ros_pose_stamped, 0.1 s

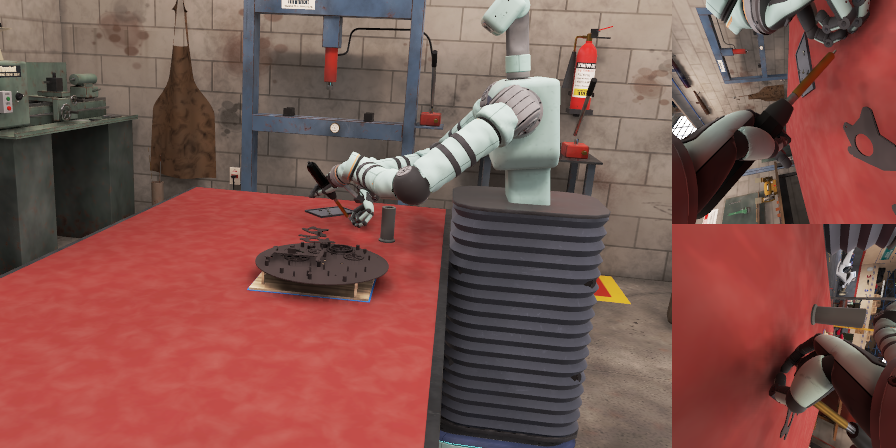R 479 -70 2, 57 31 -76, -58 80 -11, 0, tips 16 32 89, 15 48 91, 6 38 53. L 588 16 101, 74 0 -67, -15 97 -17, 0, tips 15 -58 96, 17 -62 106, 4 -31 101. Base. Camera 215 1853 501, 16 -96 -25, -98 -17 5
right_pose: {position: {x: 0.4785, y: -0.0701, z: 0.0020}, orientation: {x: -0.307, y: 0.886, z: 0.055, w: 0.343}}
right_gripper: {position: 0.0000}
right_thumb: {thumb_x: 0.0160, thumb_y: 0.0318, thumb_z: 0.0894}
right_index: {index_x: 0.0154, index_y: 0.0483, index_z: 0.0907}
right_middle: {middle_x: 0.0056, middle_y: 0.0378, middle_z: 0.0529}
left_pose: {position: {x: 0.5885, y: 0.0160, z: 0.1010}, orientation: {x: -0.104, y: 0.908, z: -0.046, w: 0.403}}
left_gripper: {position: 0.0000}
left_thumb: {thumb_x: 0.0146, thumb_y: -0.0576, thumb_z: 0.0962}
left_index: {index_x: 0.0175, index_y: -0.0622, index_z: 0.1056}
left_middle: {middle_x: 0.0043, middle_y: -0.0314, middle_z: 0.1008}
base: {forward: 0.0000, left: 0.0000, turn_left: 0.000}

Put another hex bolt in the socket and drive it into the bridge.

right_pose: {position: {x: 0.4786, y: -0.0705, z: 0.0011}, orientation: {x: -0.307, y: 0.886, z: 0.055, w: 0.343}}
right_thumb: {thumb_x: 0.0159, thumb_y: 0.0319, thumb_z: 0.0894}
right_index: {index_x: 0.0144, index_y: 0.0493, index_z: 0.0916}
right_middle: {middle_x: 0.0056, middle_y: 0.0379, middle_z: 0.0528}
left_pose: {position: {x: 0.5895, y: 0.0178, z: 0.1034}, orientation: {x: -0.104, y: 0.909, z: -0.047, w: 0.402}}
left_thumb: {thumb_x: 0.0186, thumb_y: -0.0803, thumb_z: 0.0776}
left_index: {index_x: 0.0170, index_y: -0.0536, index_z: 0.1039}
left_middle: {middle_x: 0.0052, middle_y: -0.0272, middle_z: 0.0987}
